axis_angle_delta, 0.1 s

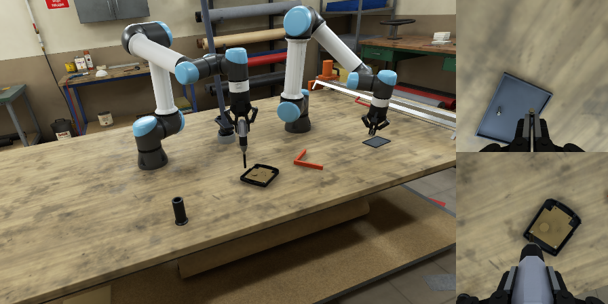R 426 -63 243, 1 0 -100, 36 93 0, 31. L 418 615 69, -18 4 -98, -79 -60 12, 2. Camera 1444 -449 684, -85 27 -45, 34 94 -9

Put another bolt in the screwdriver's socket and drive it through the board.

right position: 0.0 0.0 0.1; rotation: 0.95 -0.22 -0.21 0.1; gripper: 2.2
left position: 1.4 -4.3 0.3; rotation: -0.77 0.23 -0.59 10.2; gripper: 0.0
